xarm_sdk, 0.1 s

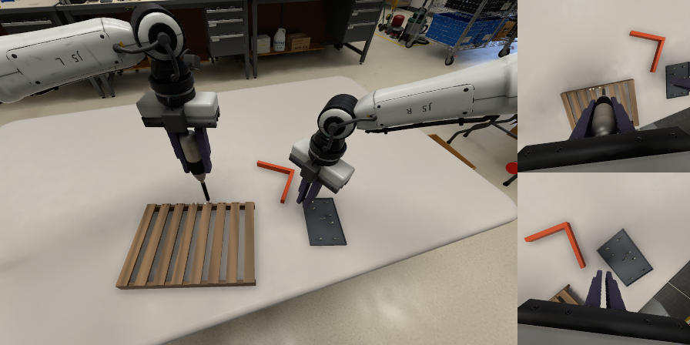R 466 -111 74, 0 7 -100, -71 -70 -5, 10. L 475 149 191, -4 0 -100, 0 -100 0, 36. Base. Head 1 48. Camera 149 2 536, 67 2 -74, 2 -100 0
right.set_servo_cartesian([466.1, -111.3, 74.0, -176.9, 2.8, -45.4])
right.set_gripper_position(63)
left.set_servo_cartesian([475.5, 149.1, 190.8, 179.8, 2.2, 0.0])
left.set_gripper_position(238)
base.move(0.0, 0.0, 0.0)
head.move(1.3, 48.0)

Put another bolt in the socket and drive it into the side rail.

right.set_servo_cartesian([459.8, -129.9, 66.0, -179.3, 2.0, -62.5])
right.set_gripper_position(65)
left.set_servo_cartesian([475.4, 148.9, 191.9, 179.8, 2.2, -0.1])
left.set_gripper_position(173)
base.move(0.0, 0.1, 0.0)
